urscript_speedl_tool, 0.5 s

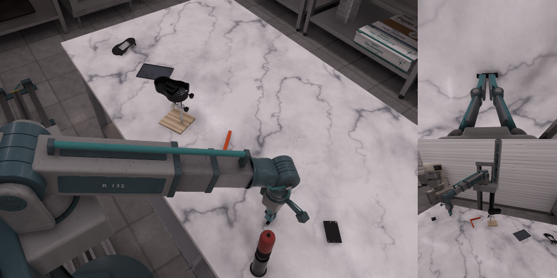R 190 947 498, 0 100 0, -72 0 -69, 5. Base. Camera 972, 0 76 65, 100 0 0

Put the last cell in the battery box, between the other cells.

speedl(in_tool([0.000, 0.000, -0.002, 0.00, 0.00, 0.00]), a=5)
rq_move(235)
set_base([0.000, 0.000, 0.000])
